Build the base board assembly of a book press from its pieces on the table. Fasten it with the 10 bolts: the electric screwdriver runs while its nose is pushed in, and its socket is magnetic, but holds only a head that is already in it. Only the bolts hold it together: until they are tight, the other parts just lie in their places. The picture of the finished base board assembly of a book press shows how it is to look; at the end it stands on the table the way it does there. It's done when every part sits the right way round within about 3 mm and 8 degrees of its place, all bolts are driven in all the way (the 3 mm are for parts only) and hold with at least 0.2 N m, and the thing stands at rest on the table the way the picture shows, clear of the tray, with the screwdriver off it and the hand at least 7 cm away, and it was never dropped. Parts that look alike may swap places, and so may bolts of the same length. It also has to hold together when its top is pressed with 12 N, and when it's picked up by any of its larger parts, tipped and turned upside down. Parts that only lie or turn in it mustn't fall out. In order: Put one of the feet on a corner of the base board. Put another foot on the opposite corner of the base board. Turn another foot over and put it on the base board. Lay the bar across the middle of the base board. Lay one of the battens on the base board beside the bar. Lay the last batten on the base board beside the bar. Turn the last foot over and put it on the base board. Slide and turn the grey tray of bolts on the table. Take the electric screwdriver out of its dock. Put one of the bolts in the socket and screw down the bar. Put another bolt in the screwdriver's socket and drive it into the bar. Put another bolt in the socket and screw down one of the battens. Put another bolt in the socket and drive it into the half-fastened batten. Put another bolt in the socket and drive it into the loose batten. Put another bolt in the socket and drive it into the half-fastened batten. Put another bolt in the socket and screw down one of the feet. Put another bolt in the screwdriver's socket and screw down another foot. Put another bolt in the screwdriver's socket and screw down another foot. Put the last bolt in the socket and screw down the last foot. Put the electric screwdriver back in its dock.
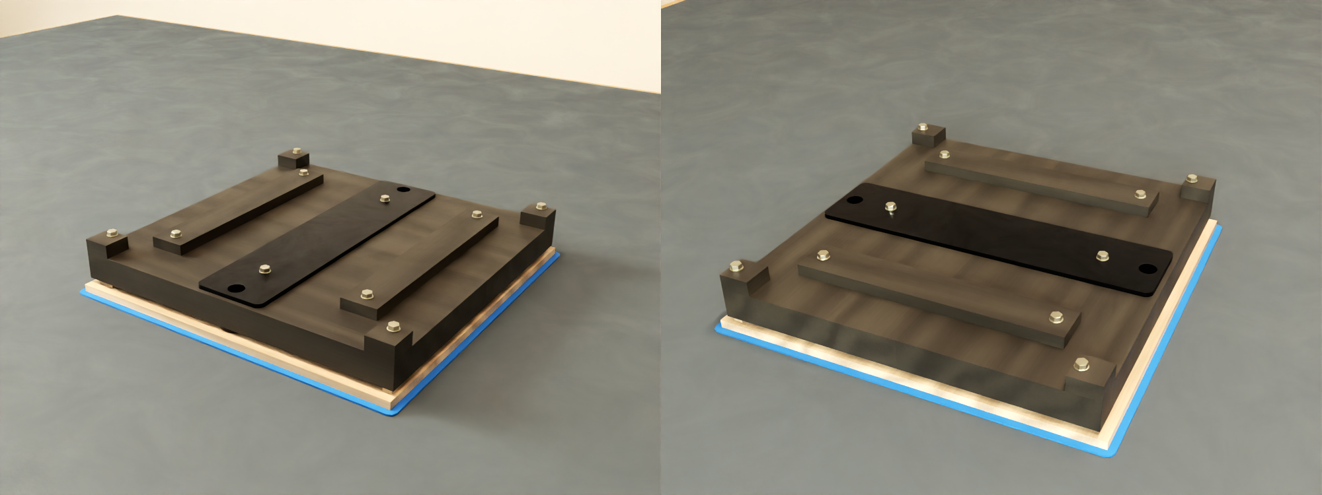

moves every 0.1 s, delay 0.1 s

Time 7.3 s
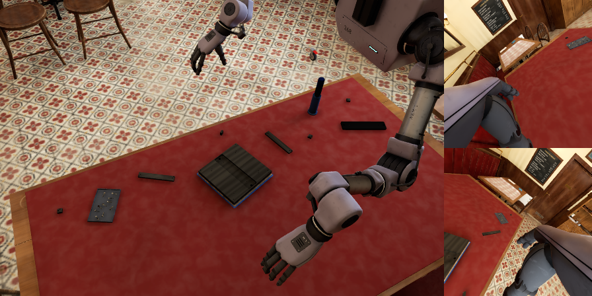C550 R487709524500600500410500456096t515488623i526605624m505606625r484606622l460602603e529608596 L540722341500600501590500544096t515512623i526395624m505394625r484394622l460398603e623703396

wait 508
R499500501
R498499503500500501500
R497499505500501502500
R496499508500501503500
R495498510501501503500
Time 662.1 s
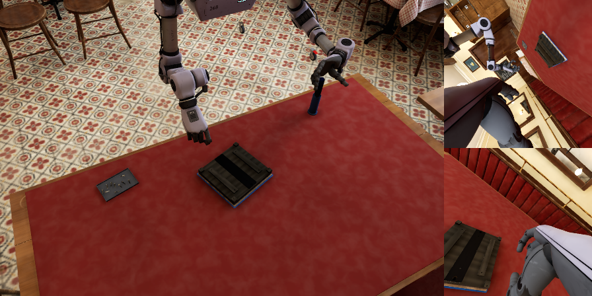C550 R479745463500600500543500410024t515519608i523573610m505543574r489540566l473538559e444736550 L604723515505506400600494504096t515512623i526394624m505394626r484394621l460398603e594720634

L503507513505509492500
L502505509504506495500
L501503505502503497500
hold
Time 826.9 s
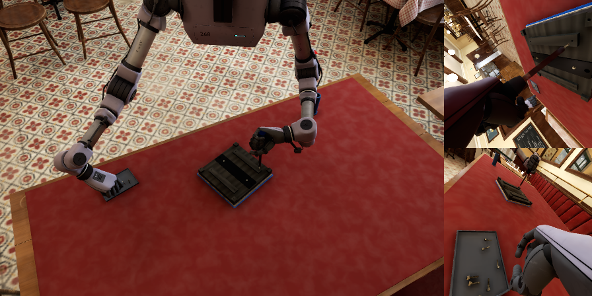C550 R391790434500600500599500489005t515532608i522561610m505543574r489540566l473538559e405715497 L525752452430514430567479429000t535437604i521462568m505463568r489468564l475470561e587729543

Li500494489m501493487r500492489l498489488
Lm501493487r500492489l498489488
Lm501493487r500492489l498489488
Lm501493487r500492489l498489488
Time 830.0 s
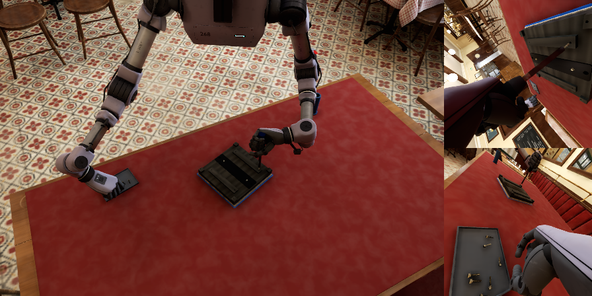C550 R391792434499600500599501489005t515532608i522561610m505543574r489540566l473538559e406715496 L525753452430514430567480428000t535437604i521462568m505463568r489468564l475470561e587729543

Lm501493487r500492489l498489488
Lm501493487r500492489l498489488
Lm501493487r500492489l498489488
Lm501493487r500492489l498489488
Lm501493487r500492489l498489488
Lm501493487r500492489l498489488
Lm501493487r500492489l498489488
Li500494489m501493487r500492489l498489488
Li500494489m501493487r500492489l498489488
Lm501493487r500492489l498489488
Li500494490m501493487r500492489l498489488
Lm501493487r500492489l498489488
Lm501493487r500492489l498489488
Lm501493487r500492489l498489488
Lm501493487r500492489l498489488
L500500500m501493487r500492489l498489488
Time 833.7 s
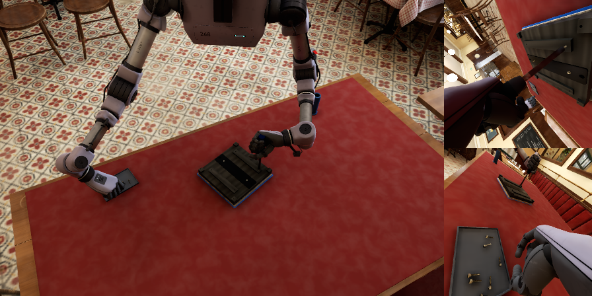C550 R391792434499600500599501489005t515532608i522561610m505543574r489540566l473538559e406715496 L525757451430514430567480428000t535437604i521462568m505463568r489468564l475470561e586730543

L500504500m501493487r500492489l498489488
L500505500m501493487r500492489l498489488
Lm501493487r500492489l498489488
Lm501493487r500492489l498489488
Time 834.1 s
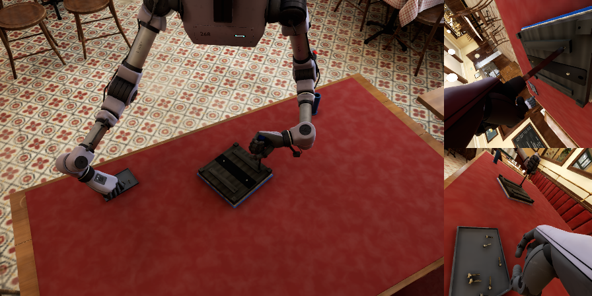C550 R391792434499600500599501489005t515532608i522561610m505543574r489540566l473538559e406715496 L525758451430515430567480428000t535437604i521462568m505463568r489468564l475470561e585730543

Lm501493487r500492489l498489488
Lm501493487r500492489l498489488
L501503501m501493487r500492489l498489488
L501504501i500494489m501493487r500492489l498489488
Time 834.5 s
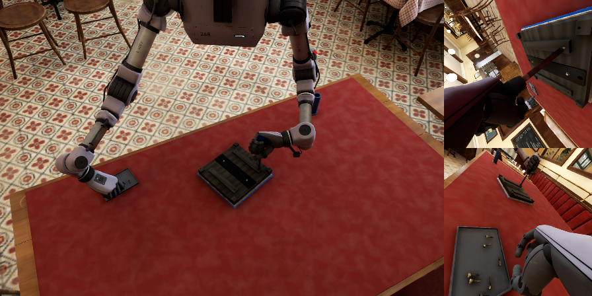C550 R391792434499600500599501489005t515532608i522561610m505543574r489540566l473538559e406715496 L525758451430515430567480428000t535437604i521462568m505463568r489468564l475470561e585730543

Li500494489m501493487r500492489l498489488
Li500494489m501493487r500492489l498489488
Li500494490m501493487r500492489l498489488
L500504501i500494490m501493487r500492489l498489488
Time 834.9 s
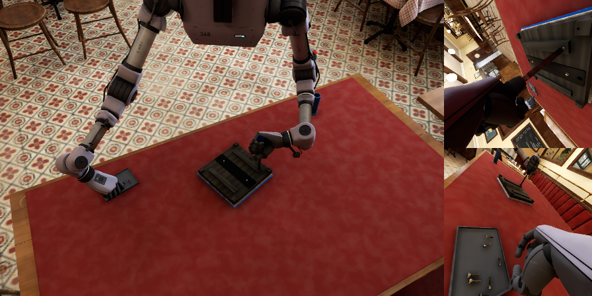C550 R391792434499600500599501489005t515532608i522561610m505543574r489540566l473538559e406715496 L525758451430515430567480428000t535437604i521462568m505463568r489468564l475470561e585730543

Lm501493487r500492489l498489488
Lm501493487r500492489l498489488
L501503501m501493487r500492489l498489488
Lm501493487r500492489l498489488
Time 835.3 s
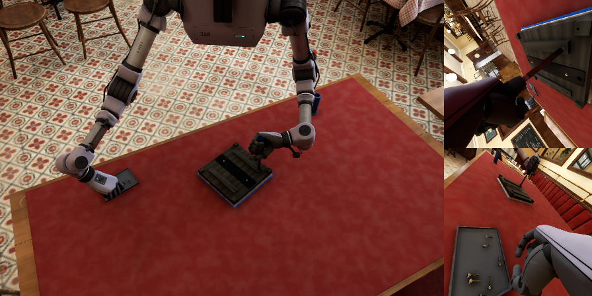C550 R391792434499600500599501489005t515532608i522561610m505543574r489540566l473538559e406715496 L525759451430515430567480428000t535437604i521462568m505463568r489468564l475470561e585730543

L501504501m501493487r500492489l498489488
Li500494489m501493487r500492489l498489488
Li500494489m501493487r500492489l498489488
Li500494490m501493487r500492489l498489488
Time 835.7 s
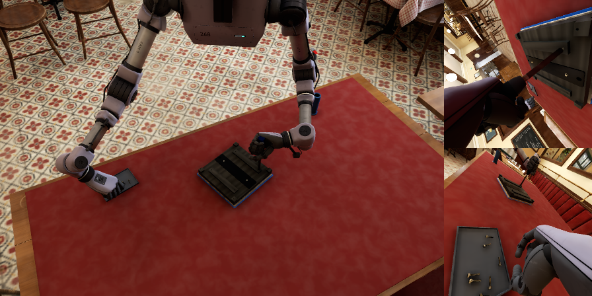C550 R391792434499600500599501489005t515532608i522561610m505543574r489540566l473538559e406715496 L525759451430515430567480428000t535437604i521462568m505463568r489468564l475470561e585730543

Li500494490m501493487r500492489l498489488
Lm501493487r500492489l498489488
L500504501m501493487r500492489l498489488
Lm501493487r500492489l498489488
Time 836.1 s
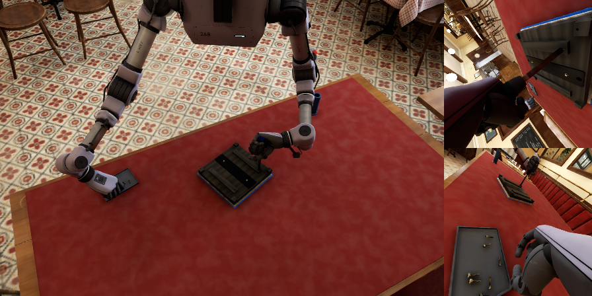C550 R391792434499600500599501489005t515532608i522561610m505543574r489540566l473538559e406715496 L525759451430515430567480428000t535437604i521462568m505463568r489468564l475470561e585730543

Lm501493487r500492489l498489488
Lm501493487r500492489l498489488
Lm501493487r500492489l498489488
Lm501493487r500492489l498489488
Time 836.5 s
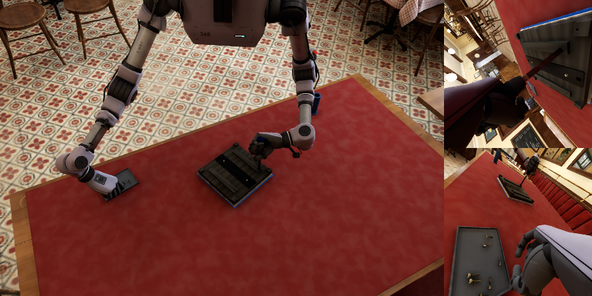C550 R391792434499600500599501489005t515532608i522561610m505543574r489540566l473538559e406715496 L525759451430515430567480428000t535437604i521462568m505463568r489468564l475470561e585730543

L501504501m501493487r500492489l498489488
Lm501493487r500492489l498489488
Lm501493487r500492489l498489488
Lm501493487r500492489l498489488
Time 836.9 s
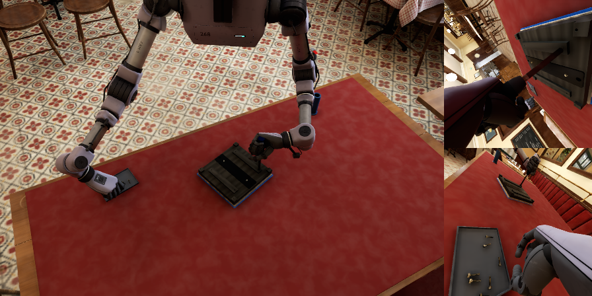C550 R391792434499600500599501489005t515532608i522561610m505543574r489540566l473538559e406715496 L525759451430515430567480428000t535437604i521462568m505463568r489468564l475470561e585730542

Lm501493487r500492489l498489488
Lm501493487r500492489l498489488
Lm501493487r500492489l498489488
Lm501493487r500492489l498489488
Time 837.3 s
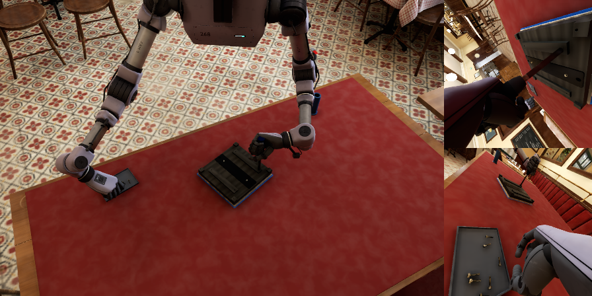C550 R391792434499600500599501489005t515532608i522561610m505543574r489540566l473538559e406715496 L525759451430515430567480428000t535437604i521462568m505463568r489468564l475470561e585730542

L501504502m501493487r500492489l498489488
Lm501493487r500492489l498489488
Li500494489m501493487r500492489l498489488
Li500494489m501493487r500492489l498489488
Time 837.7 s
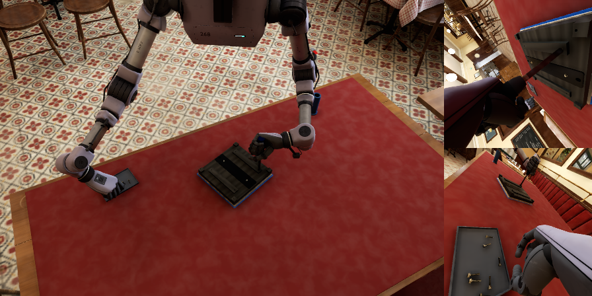C550 R391792434499600500599501489005t515532608i522561610m505543574r489540566l473538559e406715496 L525760451430515430567480428000t535437604i521462568m505463568r489468564l475470561e585730543

Li500494490m501493487r500492489l498489488
L500504501i500494490m501493487r500492489l498489488
Li500494490m501493487r500492489l498489488
Li500494490m501493487r500492489l498489488
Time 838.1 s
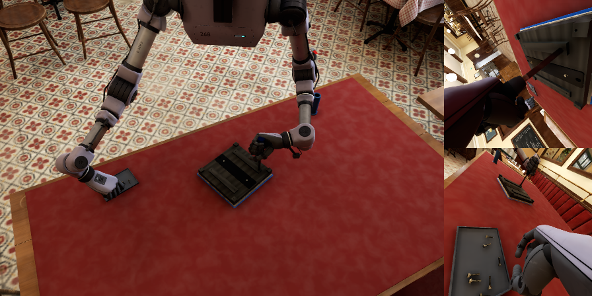C550 R391792434499600500599501489005t515532608i522561610m505543574r489540566l473538559e406715496 L525760451430515430567480428000t535437604i521462568m505463568r489468564l475470561e584730543

Li500494490m501493487r500492489l498489488
Li500494490m501493487r500492489l498489488
Li500494490m501493487r500492489l498489488
Li500494490m501493487r500492489l498489488
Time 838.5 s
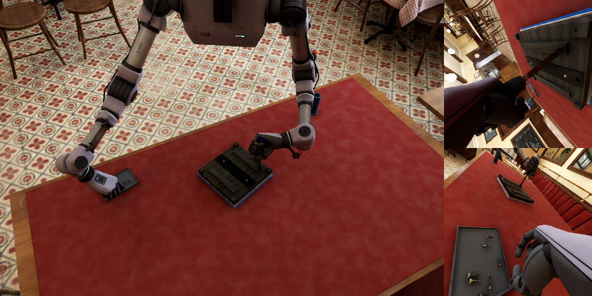C550 R391792434499600500599501489005t515532608i522561610m505543574r489540566l473538559e406715496 L525760451430515430567480428000t535437604i521462568m505463568r489468564l475470561e584730543

L501504501i500494490m501493487r500492489l498489488
Li500494490m501493487r500492489l498489488
Li500494490m501493487r500492489l498489488
Li500494490m501493487r500492489l498489488
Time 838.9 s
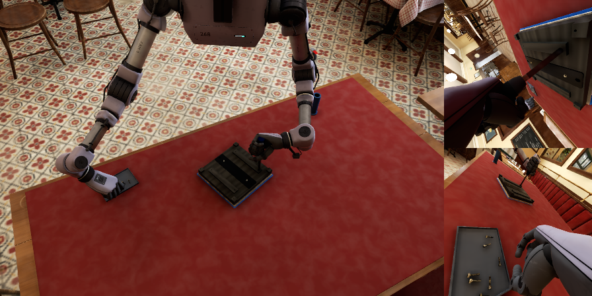C550 R391792434499600500599501489005t515532608i522561610m505543574r489540566l473538559e406715496 L525760451430515430567480428000t535437604i521462568m505463568r489468564l475470561e584730542

Li500494490m501493487r500492489l498489488
Li500494490m501493487r500492489l498489489
Li500494490m501493487r500492490l498489489
Li500494490m501493487r500492490l498489489
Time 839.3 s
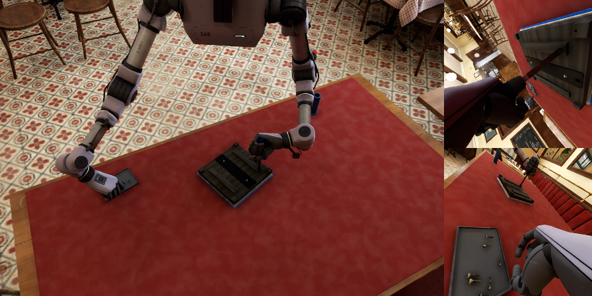C550 R391792434499600500599501489005t515532608i522561610m505543574r489540566l473538559e406715496 L525760451430515430567480429000t535437604i521462568m505463568r489468564l475470560e584730543

Li500494490m501493487r500492489l498490488
Li500494490m501493487r500492489
Li500494490m501493487r500492489
Li500494490m501493487r500492489
Li500494490m501493487r500492489
Li500494490m501493487r500492489
Li500494490m501493487r500492489
Li500494490m501493487r500492489
Li500494490m501493487r500492489
Li500494490m501493487r500492489
Li500494490m501493487r500492489
Li500494490m501493487r500492489
Li500494490m501493487r500492489
Li500494490m501493487r500492489
Li500494490m501493487r500492489
Li500494490m501493487r500492489
Li500494490m501493487r500492489
Li500494490m501493487r500492489
Li500494490m501493487r500492489
Li500494490m501493487r500492489
Li500494490m501493487r500492489
Li500494490m501493487r500492489
Li500494490m501493487r500492489l498489489
Li500494490m501493487r500492489l498489489
Li500494490m501493487r500492489l498489489
Li500494490m501493487r500492489l498490489
Li500494489m501493487r500492489
Li500494489m501493487r500492489
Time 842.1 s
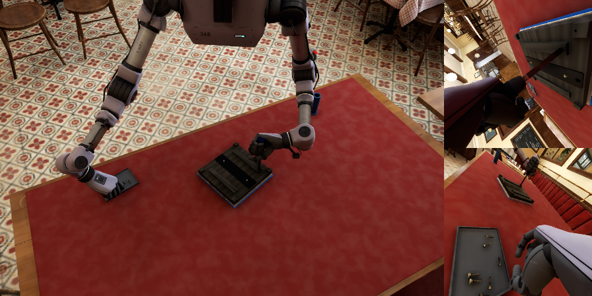C550 R391792434499600500599501489005t515532608i522561610m505543574r489540566l473538559e406715496 L525760451430515430567481428000t535437604i521462567m505463568r489467564l475470560e584730542

Li500494490m501493487r500492489
Li500494490m501493487r500492489
Li500494490m501493487r500492489
Li500494490m501493487r500492489l498490488
Li500494490m501493487r500492489l498490488
Li500494490m501493487r500492489l498490488
Li500494490m501493487r500492489
Li500494490m501493487r500492489
Li500494490m501493487r500492489
Li500494490m501493487r500492489
Li500494490m501493487r500492489
Li500494490m501493487r500492489
Li500494490m501493487r500492489
Li500494490m501493487r500492489
Li500494490m501493487r500492489
Li500494490m501493487r500492489
Li500494489m501493487r500492489
Li500494489m501493487r500492489
Li500494490m501493487r500492489
Li500494490m501493487r500492489
Li500494490m501493487r500492489
Li500494490m501493487r500492489
Li500494490m501493487r500492489
Li500494490m501493487r500492489
Li500494490m501493487r500492489
Li500494490m501493487r500492489
Li500494490m501493487r500492489
Li500494490m501493487r500492489
Li500494490m501493487r500492489
Li500494490m501493487r500492489
Li500494490m501493487r500492489
Li500494490m501493487r500492489
Li500494490m501493487r500492489
Li500494489m501493487r500492489
Li500494489m501493487r500492489
Li500494490m501493487r500492489
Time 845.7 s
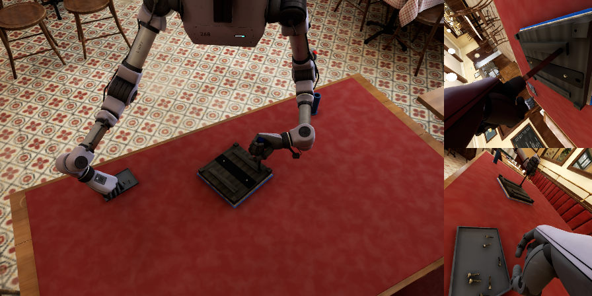C550 R391792434499600500599501489005t515532608i522561610m505543574r489540566l473538559e406715496 L525760451430515430567481428000t535437604i521462567m505463568r489467564l474470561e584730542

Li500494490m501493487r500492489
Li500494490m501493487r500492489
Li500494490m501493487r500492489
Li500494490m501493487r500492489
Li500494490m501493488r500492489
Li500494490m501493488r500492489
Li500494490m501493487r500492489
Li500494490m501493487r500492489
Li500494490m501493487r500492489
Li500494490m501493487r500492489l498489489
Li500494490m501493487r500492489l498489489
Li500494489m501493487r500492489l498489489
Li500494489m501493487r500492489l498490489
Li500494490m501493487r500492489
Li500494490m501493487r500492489
Li500494490m501493487r500492489
Li500494490m501493487r500492489
Li500494490m501493487r500492489
Li500494490m501493487r500492489l498490488
Li500494490m501493487r500492489l498490488
Li500494489m501493487r500492489l498490488
Rt501503497i500498505 Li500494490m501493487r500492489
Rt503508490i499492511 Li500494490m501493487r500492489
Rt504511480i499492514 Li500494490m501493487r500492489l498490489
Rt504508481i499489507 Li500494490m501493487r500492489
Rt502504486 Li500494490m501493487r500492489
